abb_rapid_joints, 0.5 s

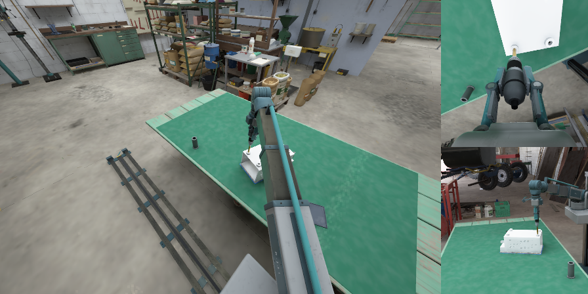R joints -45 105 151 151 1 -106 73, 569 517 280, -2 0 -100, -47 -88 1, 29. Torso joints 580. Base. Head 44 46. Camera 13 225 811, 50 48 -72, 69 -72 0
MoveAbsJ [-44.8,105.0,151.0,150.9,0.7,-105.6,72.9], vmax, fine, tool0;
g_MoveTo 29.4;
Set_torso [580.0];
Set_base [0.0,0.0,0.0];
Set_head [43.7,45.9];

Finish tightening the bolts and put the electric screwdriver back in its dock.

MoveAbsJ [-44.8,104.9,150.8,150.6,0.6,-105.3,72.9], vmax, fine, tool0;
g_MoveTo 0.0;
